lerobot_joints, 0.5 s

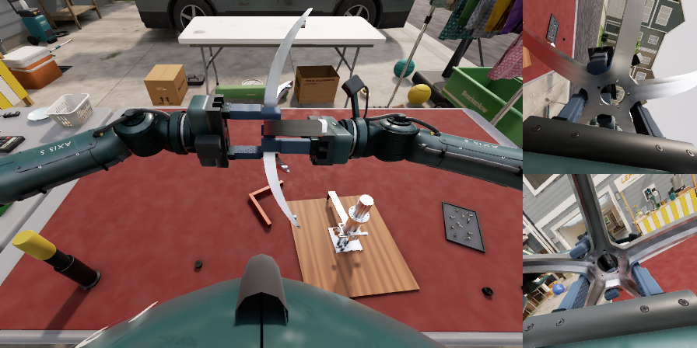R joints 73 53 -86 112 -3 31 -83, 415 -11 382, 1 100 2, 95 0 -31, 64. L joints 65 48 -73 114 -25 28 10, 404 -16 396, -1 -100 0, 0 0 100, 64. Torso joints 451. Base. Head 0 47. Camera 109 0 618, 68 0 -73, 0 -100 0
{"right_j1.pos": 72.8, "right_j2.pos": 53.3, "right_j3.pos": -85.5, "right_j4.pos": 112.4, "right_j5.pos": -3.1, "right_j6.pos": 30.8, "right_j7.pos": -82.8, "right_grip.pos": 58, "left_j1.pos": 64.6, "left_j2.pos": 48.3, "left_j3.pos": -72.6, "left_j4.pos": 114.1, "left_j5.pos": -25.4, "left_j6.pos": 28.4, "left_j7.pos": 10.4, "left_grip.pos": 59, "t1.pos": 450.8, "forward.pos": 0.0, "left.pos": 0.0, "turn_left.pos": 0.0, "pan.pos": 0.1, "tilt.pos": 47.1}

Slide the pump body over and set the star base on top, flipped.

{"right_j1.pos": 72.4, "right_j2.pos": 53.5, "right_j3.pos": -85.4, "right_j4.pos": 112.7, "right_j5.pos": -3.1, "right_j6.pos": 30.8, "right_j7.pos": -83.2, "right_grip.pos": 49, "left_j1.pos": 64.9, "left_j2.pos": 48.5, "left_j3.pos": -72.8, "left_j4.pos": 114.4, "left_j5.pos": -25.4, "left_j6.pos": 27.7, "left_j7.pos": 10.8, "left_grip.pos": 82, "t1.pos": 451.0, "forward.pos": 0.0, "left.pos": 0.0, "turn_left.pos": 0.0, "pan.pos": 0.1, "tilt.pos": 47.0}
